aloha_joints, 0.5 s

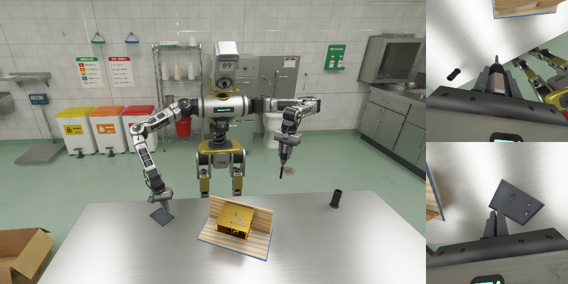R joints 52 63 -81 87 85 -57 27, 420 -338 818, 4 21 -98, -10 -97 -21, 3. L joints 104 56 -94 105 100 -95 5, 429 251 1110, 0 -1 -100, -70 -72 1, 33. Torso joints 490. Base. Camera 1336 -185 1650, -89 9 -44, 10 99 0
[1.820, 0.977, -1.639, 1.832, 1.754, -1.661, 0.083, 0.30, 0.908, 1.098, -1.414, 1.516, 1.479, -1.003, 0.465, 0.02, 0.490, 0.000, 0.000, 0.000]

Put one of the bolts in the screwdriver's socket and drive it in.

[1.810, 0.703, -1.624, 1.808, 1.797, -1.573, 0.556, 0.21, 0.836, 1.068, -1.337, 1.456, 1.901, -0.948, 0.742, 0.05, 0.489, 0.000, 0.000, 0.000]
